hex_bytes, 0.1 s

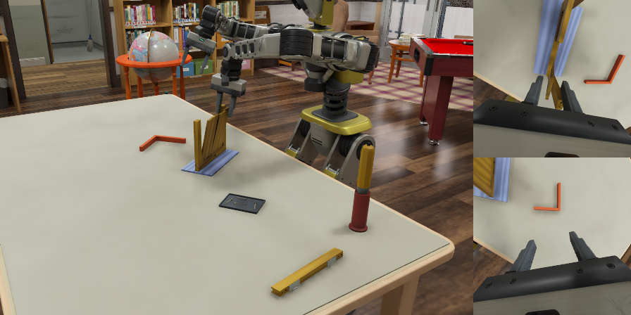R -170 339 1700, -36 91 -21, -93 -37 4, 66. L -41 446 1464, -15 99 7, -91 -17 39, 36. Base. Camera 613, 0 39 92, 100 0 0

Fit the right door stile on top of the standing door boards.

8008008008008008006547FF80378B800800800AC7800800800
